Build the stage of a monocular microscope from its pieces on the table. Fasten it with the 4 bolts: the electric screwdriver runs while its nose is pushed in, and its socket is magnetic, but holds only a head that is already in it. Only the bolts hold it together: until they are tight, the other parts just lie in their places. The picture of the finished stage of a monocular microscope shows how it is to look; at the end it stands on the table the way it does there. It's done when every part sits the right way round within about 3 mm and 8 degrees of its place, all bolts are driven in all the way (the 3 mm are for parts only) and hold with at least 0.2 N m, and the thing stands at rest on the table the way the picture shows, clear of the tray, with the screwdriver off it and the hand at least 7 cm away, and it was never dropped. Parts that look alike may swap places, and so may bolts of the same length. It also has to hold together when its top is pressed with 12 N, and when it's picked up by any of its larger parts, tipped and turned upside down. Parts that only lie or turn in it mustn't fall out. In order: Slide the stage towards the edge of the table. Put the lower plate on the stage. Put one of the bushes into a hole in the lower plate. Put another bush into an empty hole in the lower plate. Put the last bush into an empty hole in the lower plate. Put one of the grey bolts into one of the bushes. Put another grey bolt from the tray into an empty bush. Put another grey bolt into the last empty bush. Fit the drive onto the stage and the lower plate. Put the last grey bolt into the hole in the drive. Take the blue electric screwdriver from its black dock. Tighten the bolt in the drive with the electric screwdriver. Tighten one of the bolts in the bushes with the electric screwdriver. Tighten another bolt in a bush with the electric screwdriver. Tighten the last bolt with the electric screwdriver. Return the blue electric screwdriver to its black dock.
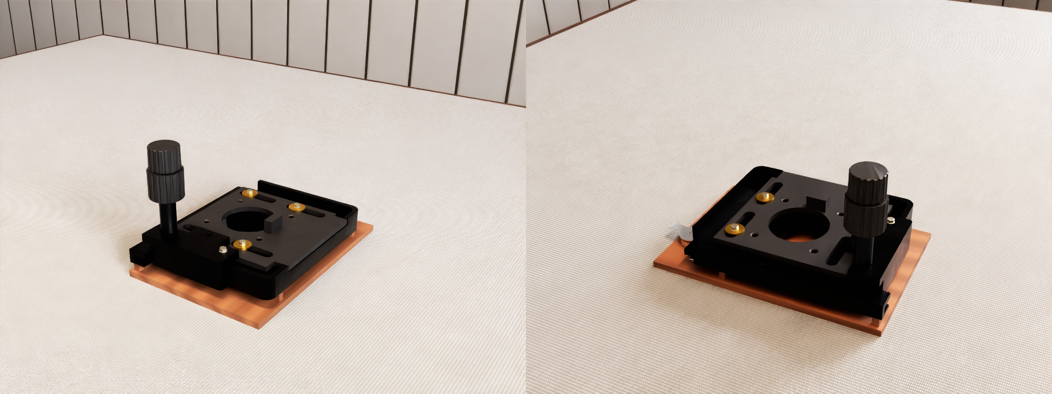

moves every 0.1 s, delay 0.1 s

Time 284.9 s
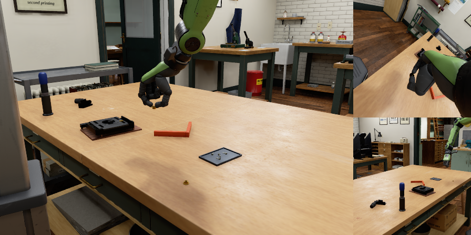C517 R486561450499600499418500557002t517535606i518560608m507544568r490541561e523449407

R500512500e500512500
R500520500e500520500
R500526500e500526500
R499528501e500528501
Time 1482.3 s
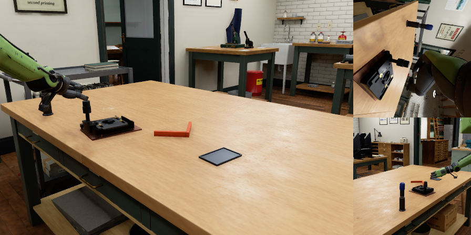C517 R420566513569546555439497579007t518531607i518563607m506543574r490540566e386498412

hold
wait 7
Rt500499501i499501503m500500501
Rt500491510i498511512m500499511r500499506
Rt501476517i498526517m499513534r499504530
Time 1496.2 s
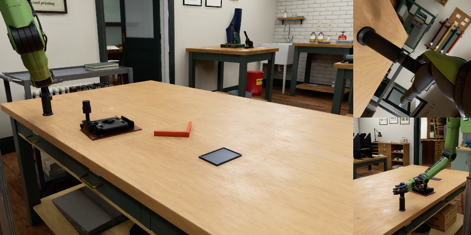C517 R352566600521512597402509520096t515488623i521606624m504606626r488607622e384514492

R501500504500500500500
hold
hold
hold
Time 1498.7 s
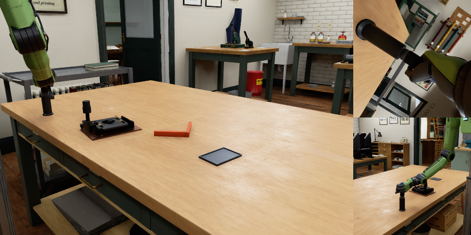C517 R352566602522512597403509521000t535563602i520536574m506537575r490532571e384514493

Ri500509483m500505481r500508480
Rt498507497m500505480
Rt498508496i499509483
Rm500505479
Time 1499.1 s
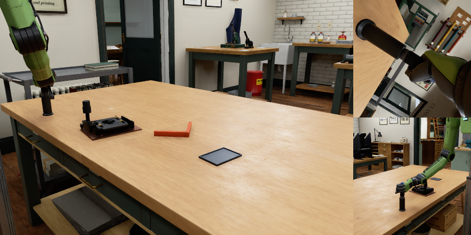C517 R352566602522512597403509521000t535563603i520536574m505536575r491532570e384514493

Rt498509495i499509482r499508480
hold
Ri500508482
Rt498509494m501505479r500508479
Ri500508482m501505478
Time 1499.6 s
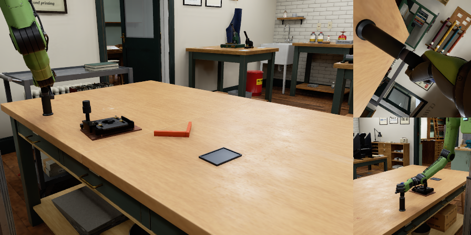C517 R352566602522512597403509521000t535564603i520535574m505536574r491531570e384514493

Rt497510494i499508481
Rt497510494r500509478
Rt497510493m500506477
hold
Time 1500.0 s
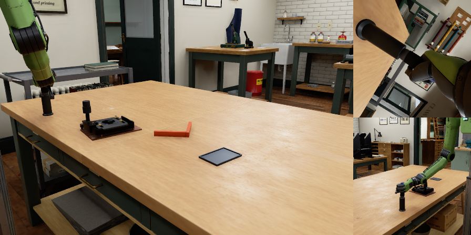C517 R352566602522512597403509521000t535564603i519535573m506535574r491530569e384514493

Rm500506477
Rt497510493
hold
Rt497510493
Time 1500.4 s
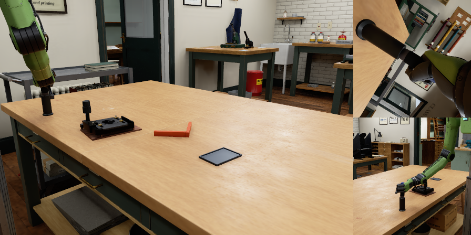C517 R352566602522512597403510521000t535565601i519534573m505535573r491530568e384514493

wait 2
R499494497t496510494
R499487497500499501500
R499477497
R500469499500498501500r499510478
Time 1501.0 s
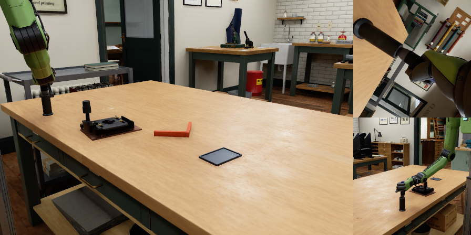C517 R352561601521512597402509520000t535565602i519534573m505534573r491530568e387513491

R501465499500498501500
R501465499500497501500
R501465500500497500500
R500466501500497500500
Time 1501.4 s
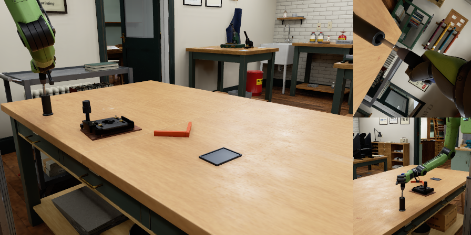C517 R353547601517512598402509516000t535565602i519534573m505534573r491529568e396509488

R500468501500497500500
R501471500499497500500
R500478499r499510479
R500487499500499500500
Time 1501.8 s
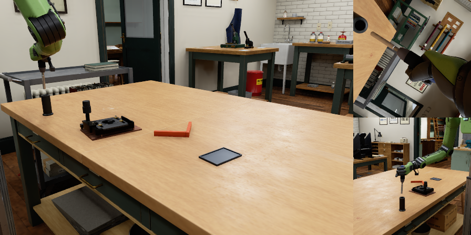C517 R353535601513513598401509512000t535565602i519534573m505534573r491529568e404506489

R499494499t497510494
hold
Ri500509481
Rr500510479
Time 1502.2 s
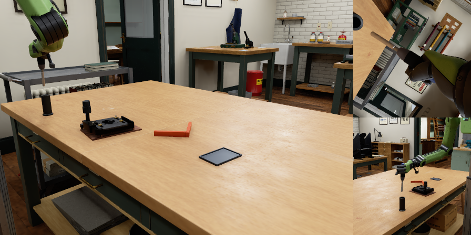C517 R352533601512512598401509511000t535565602i519534573m505534573r491529568e404505489

hold
R501499499499500500500
Rt498503498i500509482
Rt499501499
Rr499510480 B500500499
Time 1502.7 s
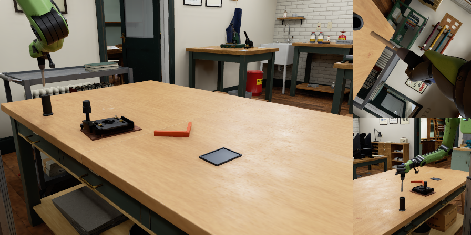C517 R352533601512512598401509511000t536563603i520534572m506534573r491529568e404505489

R502500500 B499500492
R506501501498500500500t498503499 B497500481
R511503501497499500500 B495500469
R515504501497499500500t498503499 B493500458
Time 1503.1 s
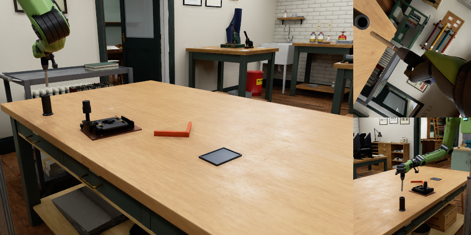C517 R362535600517514598402509516000t537561604i520533572m506533572r491529568e408504485

R516505501497499499500 B491500448
R516504501496500499500i499511484 B489501439
R514504500496500500500t498503498r499511481 B488501432
R512504499497500500500 B488501427
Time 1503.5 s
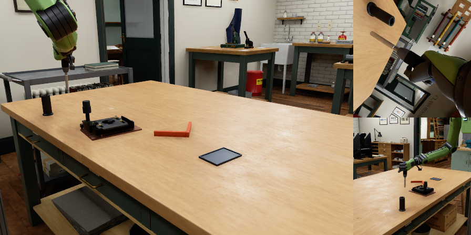C517 R393537588533518592406511532000t537560604i520533572m506533572r491529568e418501468

R510503499497501500500 B488501423
R508503499497501500500t498503499 B487501420
R505501499i498511485 B486501420
R502500498499500500500 B486501422
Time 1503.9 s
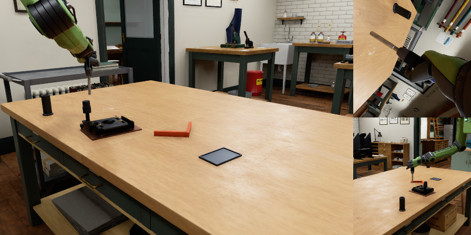C517 R426539564554521581416512553000t537560604i520533572m506533572r491529568e422499443

R499499499r499511482 B487501426
R496498501500500500500i499512485 B489501431
R492497503501500500500 B490501437
R490496504501500500500i499512486 B491501445
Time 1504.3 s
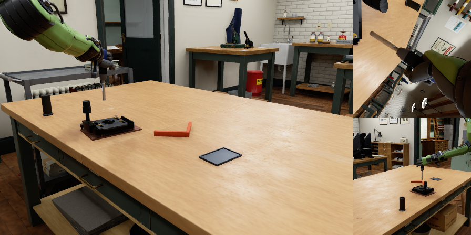C517 R446538537570520568429512569000t537560604i520533572m506533572r491529568e417500419

R489495505502500499500m500508479 B492501455
R488493506502499499500 B494500466
R486493507502500499500 B496500477
R485493509502500499500 B498500489
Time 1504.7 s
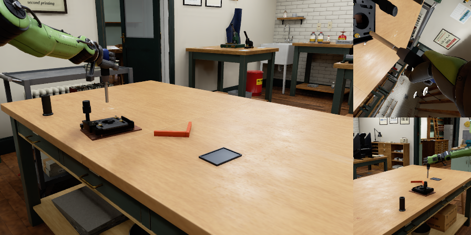C517 R450536524577516561437510577000t537560604i520533572m506533572r491529568e409502409

R486494509503500499500
R489494507502500499500r499511483
R493496504501500499500
R496497501i499512486
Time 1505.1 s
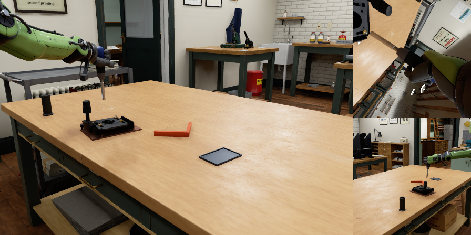C517 R445534527578513561438509578000t537560604i520533572m506533573r491529568e403505410

hold
Ri499512487
Rt498503499
R500500500500500501500m499508479
hold
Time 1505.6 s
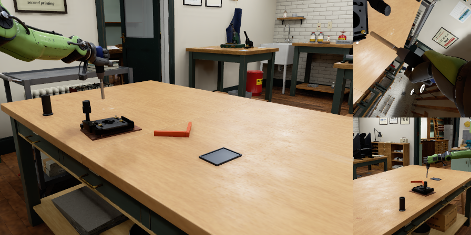C517 R445534527578513561438509578000t536560604i519534572m505534572r491529568e403505410

Rt498504498
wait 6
Rm500508480
hold
hold
hold
hold
R497503499
R493510497499501500500
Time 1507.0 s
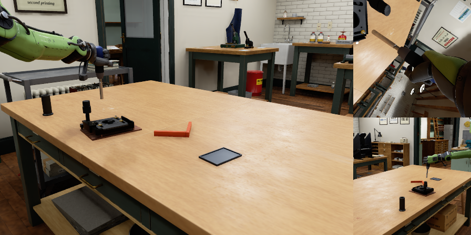C517 R445534527578512561438509578000t536561604i520534572m506534572r491529568e402506410

R487520495499502500500
R479531495500503500500
R477534495500503500500
R483526496
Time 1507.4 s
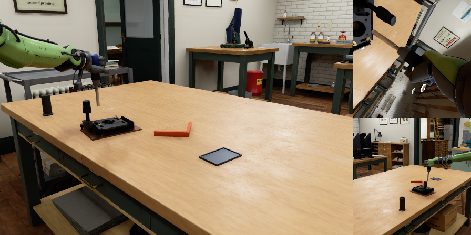C517 R438544525580512559440509580000t536561604i520534572m506534572r491529568e390510413

R492516496499501501500
R498509497
R500504498
Rr498511483
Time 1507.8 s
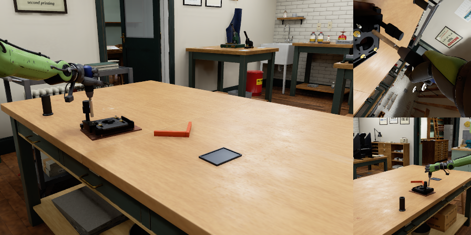C517 R435551524581512557442509581000t536561604i520534572m506534572r491529568e387511414

hold
hold
Rm499508481
hold
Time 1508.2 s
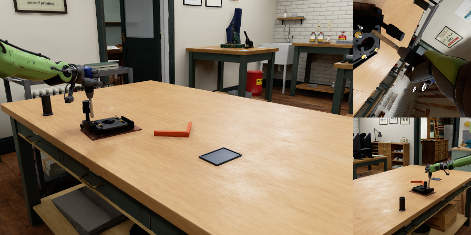C517 R435551524581512557442509581000t536561604i519534572m505534572r491529568e387511414

hold
R500499499500500500500
hold
Rr499511483
R500499500
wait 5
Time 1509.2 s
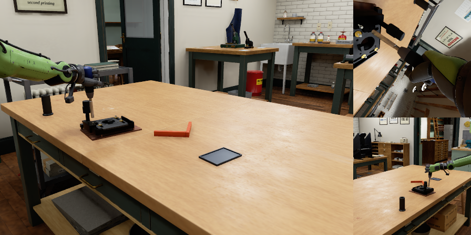C517 R435551524581512557442509581000t536561604i519534572m506534572r491529568e387511414

hold
hold
hold
hold
Rm500508480
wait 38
Rm499508481r499511484
hold
hold
Rr499511483
hold
hold
hold
hold
Rm500507480
hold
hold
hold
hold
hold
hold
hold
Rr499511482
hold
hold
hold
R500500499499500501500
R501504499494501500500
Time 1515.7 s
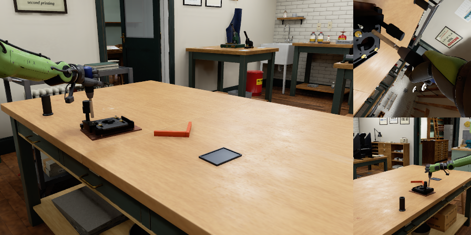C517 R435551524581512557442509581000t536561604i519534572m506534572r491529568e387511414

R502507498490501499500
R502508499493501500500
R501506499
R500503499
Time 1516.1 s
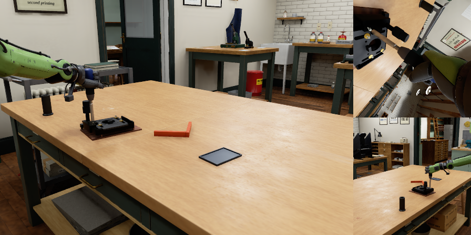C517 R436555524582516555443517580000t536561604i519534572m506534572r491529568e387511415

R499500499499500500500
hold
hold
R500499500500500501500r498510482
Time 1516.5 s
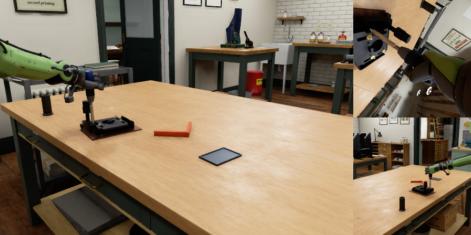C517 R436555523582516554443518580000t536561604i519534572m506534572r491529568e387511415

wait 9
Rm499507480r499511482
hold
hold
hold
hold
hold
hold
hold
hold
Rm500507480
hold
hold
hold
hold
hold
hold
hold
R500500499
R500501499
R501501500499500500500
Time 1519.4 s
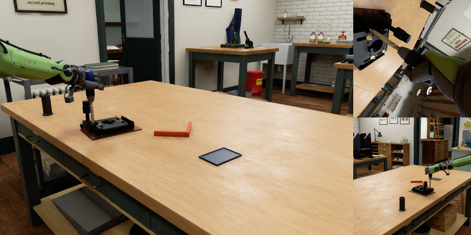C517 R436555524582517554443518581000t536561604i519534572m506534572r491529568e387511416

hold
R500500499
R499501499
R499500499
R499500499
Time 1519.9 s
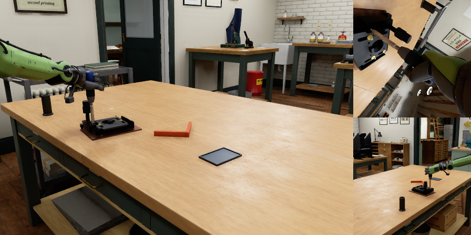C517 R436556524582517554443518580000t536561604i519535572m506534572r491529568e387511416

hold
R499501500
hold
R500503500
hold
R500503500
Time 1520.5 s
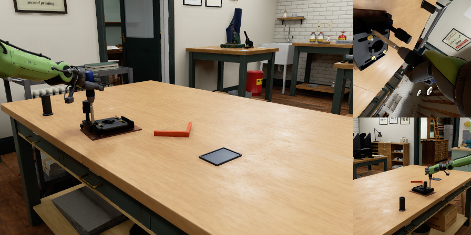C517 R436556524582517554444518581000t536561604i519534572m505534572r491529568e386511416

R500503500
R501504500
hold
R500503500500500500500
hold
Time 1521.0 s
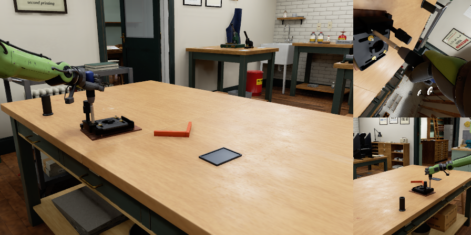C517 R436556523582517554444518581000t536561604i519535572m505534572r491529568e387511416

Ri500511487
R500503501
hold
R501503501m499507479
Rr499511482
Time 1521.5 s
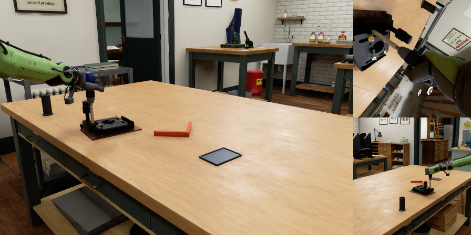C517 R436557523582518554444518581000t536561604i520535572m505534572r491529568e387512416

R501503500
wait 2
R500504501
hold
Rm500507480
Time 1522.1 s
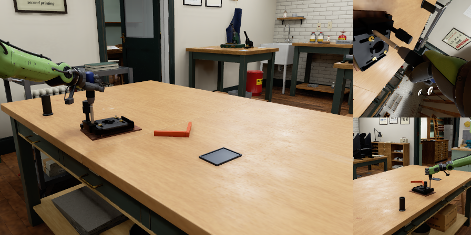C517 R436557523583518554444518581000t536561604i520535572m505534572r491529568e387512416

hold
hold
hold
hold
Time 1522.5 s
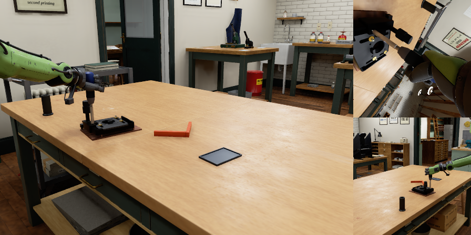C517 R436557523583518554444518581000t536561604i520535572m505534572r491529568e387512416

hold
hold
hold
Ri499511486
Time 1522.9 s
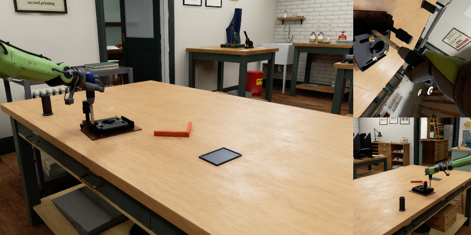C517 R436557523583518554444518581000t536561604i520535572m505534572r491529568e387512416

hold
hold
hold
hold
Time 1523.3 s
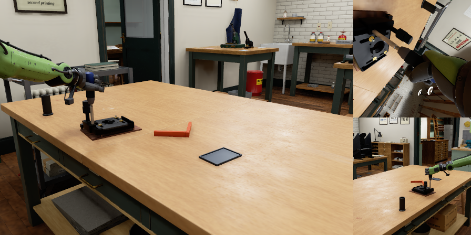C517 R436557523583518554444518581000t536561604i520534572m505534572r491529568e387512416

hold
hold
hold
hold
hold
hold
hold
hold
hold
hold
hold
hold
hold
hold
hold
hold
Ri500511486
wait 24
R500505501
Ri499511487
R501505500
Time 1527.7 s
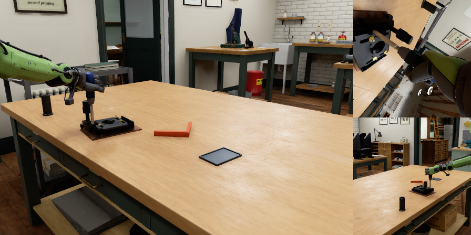C517 R436557524583517554444518581000t536561604i520534572m505534572r491529568e386512417

R501506500
R501506501
hold
hold
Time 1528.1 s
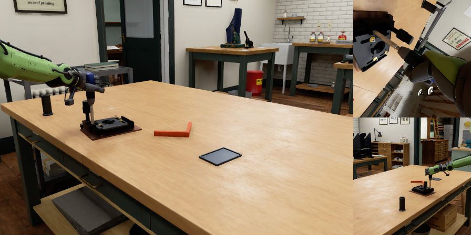C517 R437558523583518554444517581000t536561604i519535572m505534572r491529568e387512417

R500505501
hold
hold
hold
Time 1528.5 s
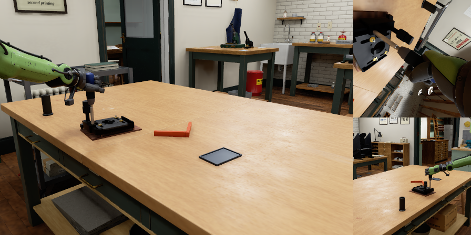C517 R436558523583518554444518581000t536561604i519535572m505534572r491529568e387512417

hold
R501505501
hold
hold
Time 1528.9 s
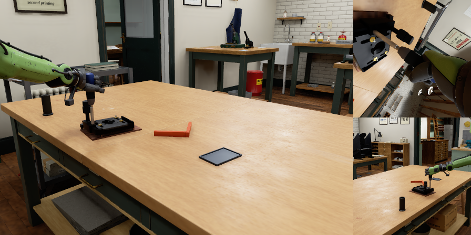C517 R437558523583518553444518581000t536561604i519535572m505534572r491529568e387512417

hold
hold
Ri500511487
hold
